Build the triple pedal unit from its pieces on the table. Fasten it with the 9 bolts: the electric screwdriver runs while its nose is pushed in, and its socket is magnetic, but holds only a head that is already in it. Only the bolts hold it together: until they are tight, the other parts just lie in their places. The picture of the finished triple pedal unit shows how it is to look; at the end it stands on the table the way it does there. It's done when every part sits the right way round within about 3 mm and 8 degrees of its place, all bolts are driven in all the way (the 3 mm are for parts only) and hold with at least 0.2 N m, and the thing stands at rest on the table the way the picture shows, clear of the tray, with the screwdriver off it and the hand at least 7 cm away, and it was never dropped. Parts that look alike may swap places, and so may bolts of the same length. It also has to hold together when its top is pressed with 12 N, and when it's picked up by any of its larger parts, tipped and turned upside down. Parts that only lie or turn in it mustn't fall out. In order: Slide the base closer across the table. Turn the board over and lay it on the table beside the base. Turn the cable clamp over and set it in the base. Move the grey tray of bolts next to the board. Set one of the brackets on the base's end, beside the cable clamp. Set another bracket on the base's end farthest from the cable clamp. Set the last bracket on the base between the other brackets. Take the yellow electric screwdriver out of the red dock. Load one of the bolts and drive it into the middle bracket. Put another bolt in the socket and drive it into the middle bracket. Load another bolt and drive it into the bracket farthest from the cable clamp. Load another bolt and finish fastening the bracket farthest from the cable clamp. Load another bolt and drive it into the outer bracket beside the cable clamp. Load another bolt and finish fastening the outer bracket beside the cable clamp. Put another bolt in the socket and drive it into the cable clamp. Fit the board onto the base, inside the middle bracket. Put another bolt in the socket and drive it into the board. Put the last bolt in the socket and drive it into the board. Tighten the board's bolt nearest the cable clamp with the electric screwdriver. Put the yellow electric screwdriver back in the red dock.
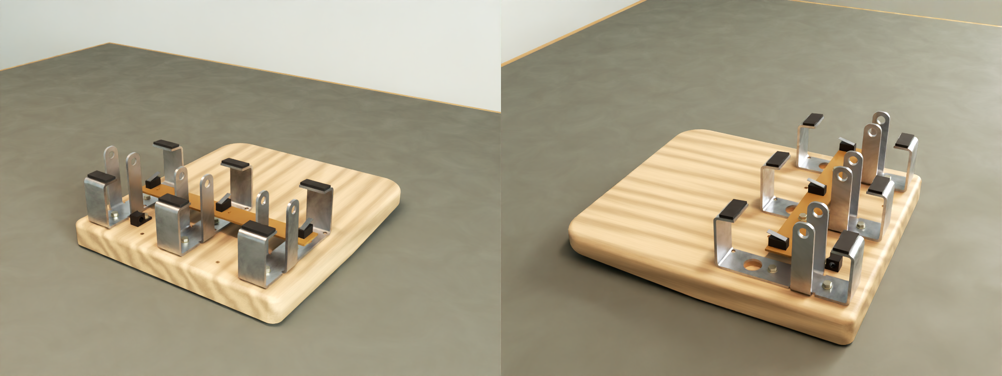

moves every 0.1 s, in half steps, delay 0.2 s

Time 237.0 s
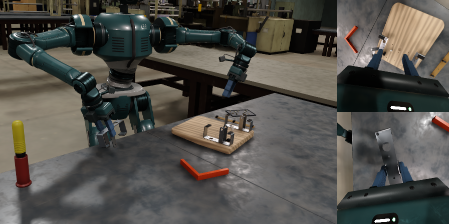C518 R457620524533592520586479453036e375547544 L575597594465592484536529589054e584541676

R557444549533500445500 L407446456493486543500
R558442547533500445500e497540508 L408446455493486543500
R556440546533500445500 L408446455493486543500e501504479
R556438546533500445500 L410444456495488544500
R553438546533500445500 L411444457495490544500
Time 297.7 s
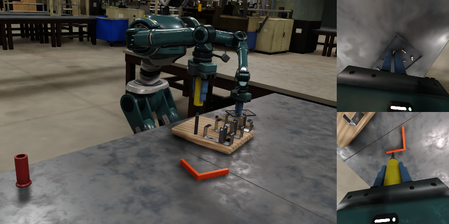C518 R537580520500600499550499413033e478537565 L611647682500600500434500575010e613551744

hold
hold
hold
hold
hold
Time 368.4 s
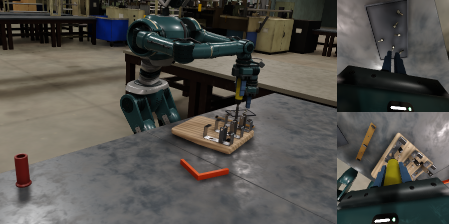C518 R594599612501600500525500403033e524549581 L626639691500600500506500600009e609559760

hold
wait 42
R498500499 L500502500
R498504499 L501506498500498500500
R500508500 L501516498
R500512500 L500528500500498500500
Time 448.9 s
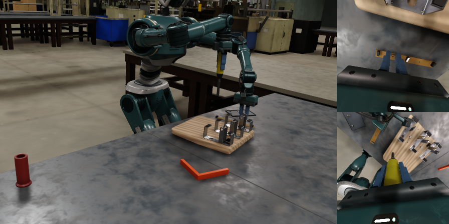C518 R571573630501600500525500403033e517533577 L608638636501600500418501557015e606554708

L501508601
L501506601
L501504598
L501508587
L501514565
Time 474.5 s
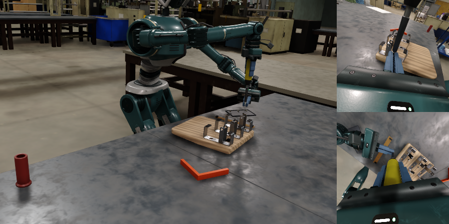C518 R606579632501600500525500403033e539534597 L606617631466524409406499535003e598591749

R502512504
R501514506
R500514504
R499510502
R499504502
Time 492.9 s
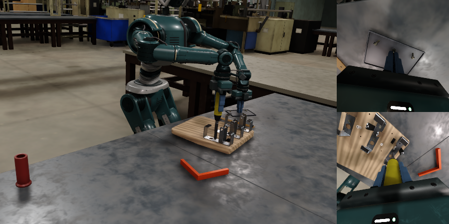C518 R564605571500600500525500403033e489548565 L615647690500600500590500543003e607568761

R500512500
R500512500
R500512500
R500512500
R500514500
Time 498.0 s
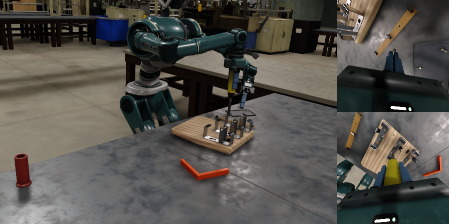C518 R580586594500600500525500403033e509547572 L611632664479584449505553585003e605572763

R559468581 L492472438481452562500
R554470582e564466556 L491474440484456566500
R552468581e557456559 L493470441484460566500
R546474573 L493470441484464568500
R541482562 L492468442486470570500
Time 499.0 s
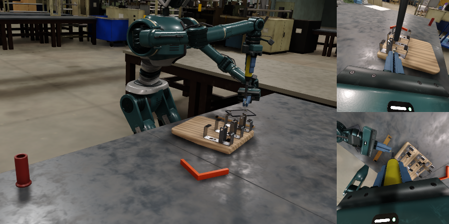C518 R606575630500600500525500403033e539535597 L606617632465526410407504537003e598590750

L498500499499500502500
hold
hold
hold
hold
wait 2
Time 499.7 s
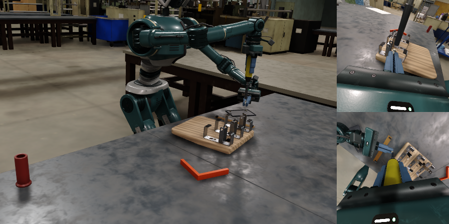C518 R606575630500600500525500403033e539535597 L606617631465523409407499536003e597592748

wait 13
R501498503
R502502504
R505504503
R505508503
R502510504 L500498500
R501508503
R502504501
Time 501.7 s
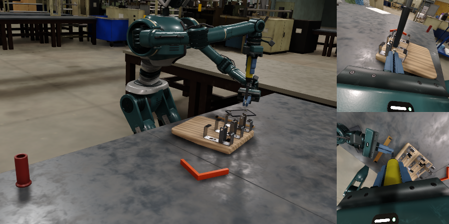C518 R607577631500600500525500403033e540536598 L606617631465523409407499536003e597592748

R503502499
R502502501
R498500503 L500500500
R497500505
R496500502
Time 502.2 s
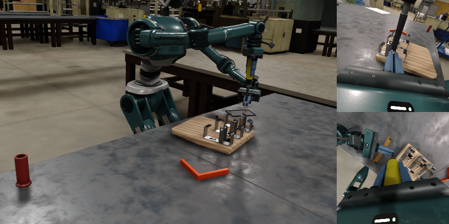C518 R607578631500600500525500403033e540536598 L606616631465523409407499536003e597591748

R497500498
R499500494
R502502497
R502506501
R501508506
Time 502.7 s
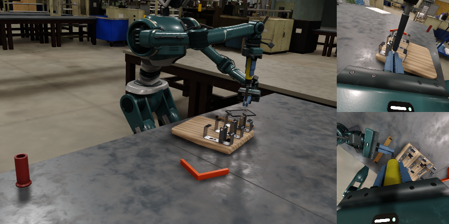C518 R607579631500600500525500403033e539537598 L606617631465523409407499536003e597592748

R501512506
R501512503
R501512503
R501510503
hold
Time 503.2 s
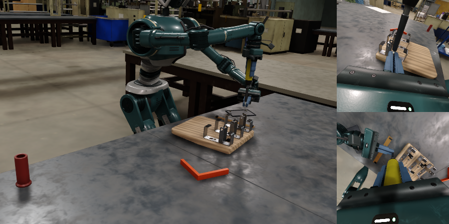C518 R607580632500600500525500403033e540537598 L606617631465524409407499536002e597591748

R500502500
R498496499
R498494499
R498496499
R500498500
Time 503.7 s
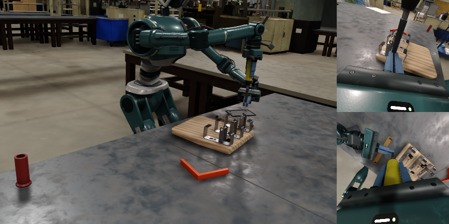C518 R607580632500600500525500403033e540537598 L606617631465523409407499536003e597591748

hold
hold
hold
hold
hold
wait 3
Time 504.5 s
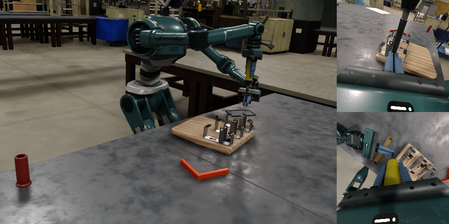C518 R607580632500600500525500403033e540537598 L606616631465523409407500536003e597591748

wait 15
L500500500500500500515
L500500500500500500507
hold
hold
hold
hold
hold
R498496499 L503500507
R499494497 L505500515501500498500
R494492487 L509500527502502489500
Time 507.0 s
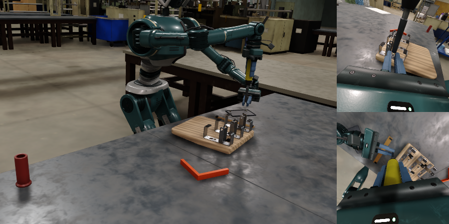C518 R607580632500600500525500403033e540537598 L606616631465523409407499536009e597592748

R486490474 L510502535505506474500
R474490452 L513508542508514458500
R464494431 L512518544513520444500
R454498416 L512524544515526433500
R450500411498500499500 L512526544517532430500
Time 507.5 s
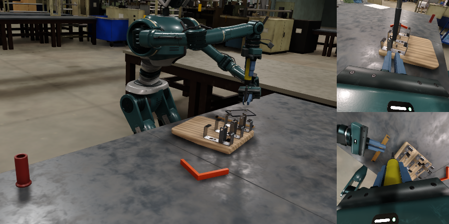C518 R604578626500600500525500403033e536537593 L609617638466532412410515540009e599587754

R451500406 L513524546517536433500
R452498405 L512524548518540435500
R451496402 L513524549521544438500
R450494404 L515524548522550440500
R451496406 L515524548523552446500
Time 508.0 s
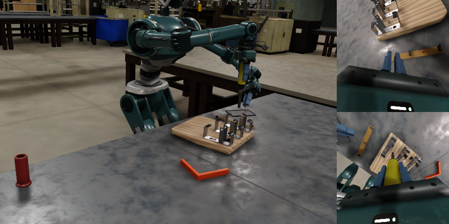C518 R592579601501600499525499403033e520538578 L612624651472564429449553568009e604577759

R453496407498500499500 L513524549524554449500e513468492
R456500410 L512524551526558452500
R458506413 L513522549528562456500
R465522432 L513522549529564462500
R476536456 L515518550531564467500
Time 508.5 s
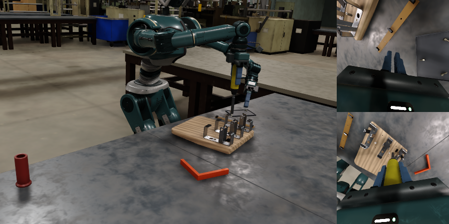C518 R579578576502600499525498403033e504539570 L616630664483589457516545588009e607569758

R488550478 L516518549532562473500
R498558489 L515520543531558477500
R500560496 L510522535525548483500
R501552498 L505522525518532490500
R499536502 L501518513510516495500
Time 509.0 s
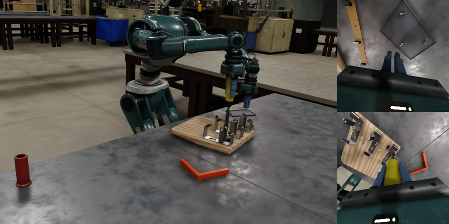C518 R573589565501600499525498403033e497544567 L620635676496599491573509568009e609565753

R499520502 L501510506504506498500
R499508502 L499504502
hold
hold
L500500500
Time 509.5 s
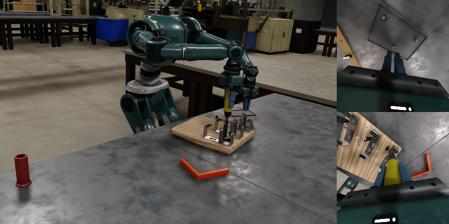C518 R573598565501600499525498403033e497547567 L621639679500600500583500556009e610565751

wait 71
R500498500
R503502499 L500504500500502500500
R504506498 L500508500
R506510499 L500518500500502500500
R506512499 L500526500500504500500
R504512498 L498526499
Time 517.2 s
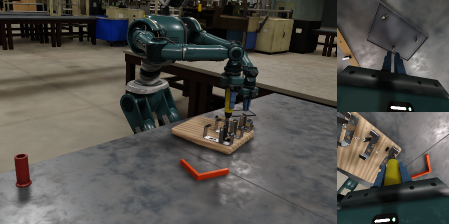C518 R574599564501600499525498403033e497548567 L621640679500600500583500555009e610565751

R501510498 L498520499500500500503
R500508500 L500510500500500500503
R502506501 L501504503500500500497
R502506501
R500504500 L499500502
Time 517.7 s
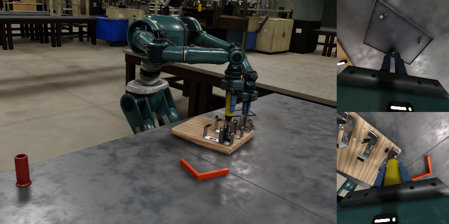C518 R575603564501600499525498403033e498549568 L621645679500600500584500554012e609568750

hold
L499500502
R500498500 L498500503
L496500507
L495500508
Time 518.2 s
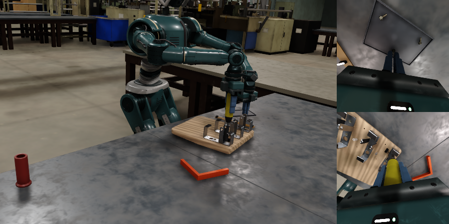C518 R575604564501600499525498403033e498549568 L621645680500600500584500554006e609568750

L495502508
L497506505
L499508502
hold
hold
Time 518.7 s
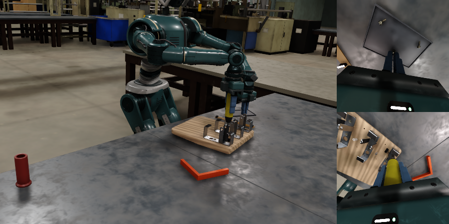C518 R575604564501600499525498403033e498549568 L620646681500600500584500554006e609568752

L500500500500500500494
hold
hold
hold
hold
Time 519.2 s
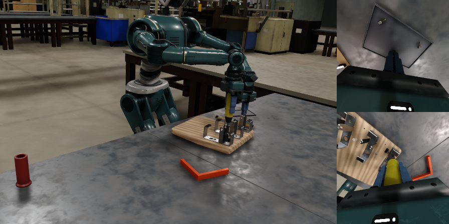C518 R575604564501600499525498403033e498549568 L620647681500600500584500554003e609568752

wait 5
R500500500
R500506500
R500510500
R500508500
R500506500
R500510500
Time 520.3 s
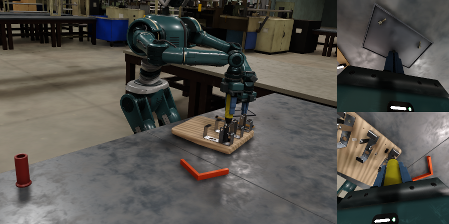C518 R575605564501600499525498403033e498550568 L620647681500600500584500554003e609568752

R500512500
R500512500
R500512500
R500512500
R500514500
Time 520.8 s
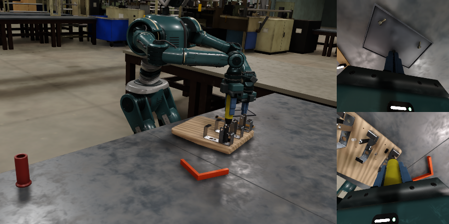C518 R575606564501600499525498403033e498550568 L620647681500600500584500554003e609568752

hold
hold
R500514500
hold
hold
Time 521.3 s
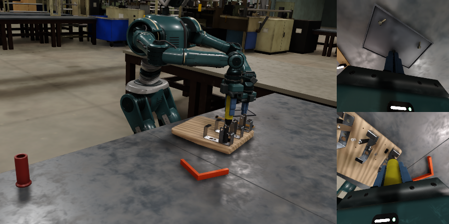C518 R575606564501600499525498403033e499551568 L620647681500600500584500554003e609568752

R500514500
hold
R500514500
hold
R500516500
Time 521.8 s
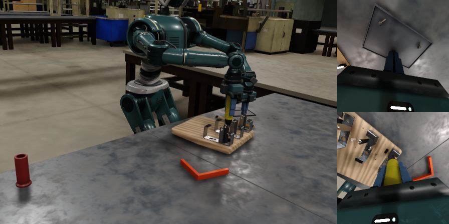C518 R575607564501600498525498403033e499551568 L620647682500600500584500554003e609568752

hold
hold
hold
hold
hold
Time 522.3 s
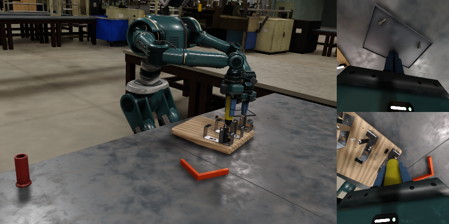C518 R575607564501600498525498403033e499551568 L620647682500600500584500554003e609568752

R500514500
hold
R500514500
hold
hold
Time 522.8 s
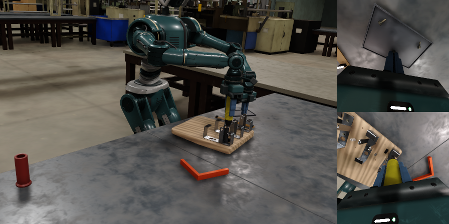C518 R575607564501600498525498403033e499551568 L620647682500600500584500554003e609568752

hold
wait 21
L501500498
R500510500 L501496498
R498506499 L500490496500498500500
R498490499 L498478492496492502500
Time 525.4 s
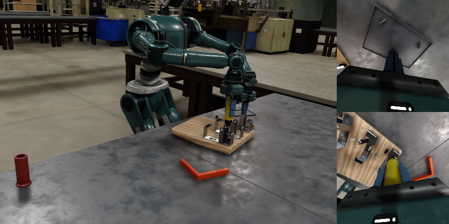C518 R575607564501600498525498403033e499551568 L620647682500600500584500554003e609568752

R498474499 L497468486491484506500
R498454499 L493466474484468511500
R497430501 L487468461476452515500
R497418505 L485472450469440523500
R498414511 L485474445467436529500
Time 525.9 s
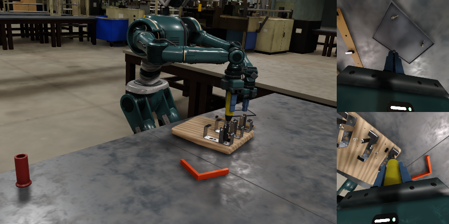C518 R575602564501600499525498403033e498549568 L619640678496600493576507565003e609567753

R507416526 L485474445468434534500
R517422544 L485476445471436538500
R526432560500500500500 L486476444472438544500
R535444571 L486476444474440548500
R541462581 L485474443476444551500
